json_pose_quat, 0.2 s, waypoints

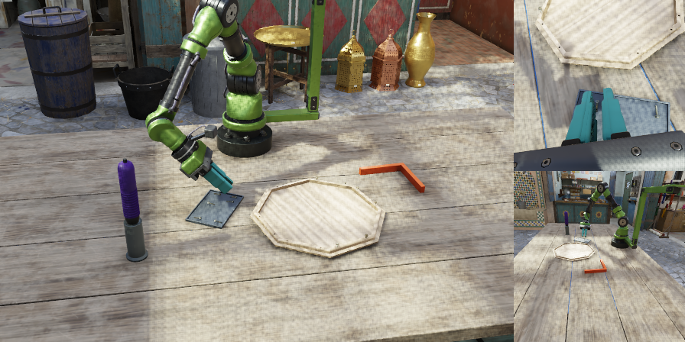R 326 -93 821, 14 68 -72, 98 -19 2, 13. Camera 1481 -205 1527, -86 14 -50, 16 99 1
{"arm": {"position": [0.326, -0.093, 0.821], "rotation": [0.233, -0.712, -0.594, -0.294], "gripper": 0.013}}

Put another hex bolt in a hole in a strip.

{"arm": {"position": [0.322, -0.119, 0.814], "rotation": [0.217, -0.751, -0.541, -0.311]}}
